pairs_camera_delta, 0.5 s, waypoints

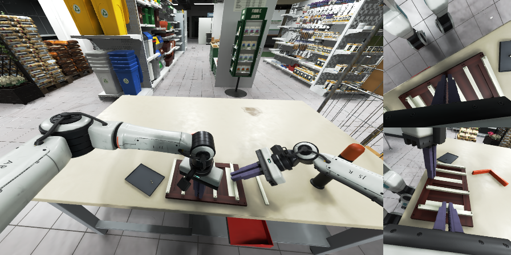R 180 206 539, -75 47 47, 9 -62 78, 7. L 29 251 490, 1 79 62, -90 -27 35, 6. Base. Head 4 38. Camera 532, 0 -79 -61

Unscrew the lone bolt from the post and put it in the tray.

R: position x=+1 y=+6 z=+3 rotation rx=-0.5 ry=+0.5 rz=-0.5 grip=+1 | L: position x=+1 y=+1 z=+1 rotation rx=-0.5 ry=-46.2 rz=-35.6 grip=-6 | base forward=+0 left=+0 turn_left=+0.0 | head pan=-0.1 tilt=+0.0
